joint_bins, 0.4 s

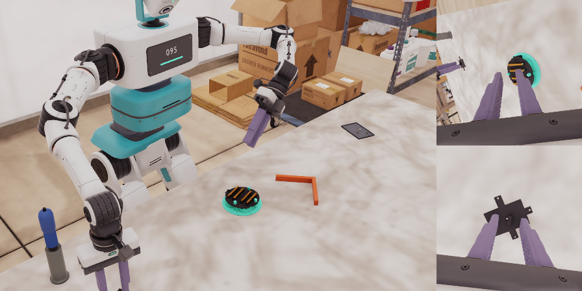R joints 89 55 -111 43 -73 75 3, 522 -574 37, 0 1 -100, -31 -95 0, 38. L joints 83 49 -88 105 114 -52 46, 449 38 159, 0 -71 -71, 0 71 -71, 24. Torso joints 317. Base. Camera 1202 -1010 911, -55 66 -51, 76 65 1

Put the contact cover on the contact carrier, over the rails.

120 124 125 123 133 120 124 58 128 128 128 128 128 128 128 48 128 128 128 128
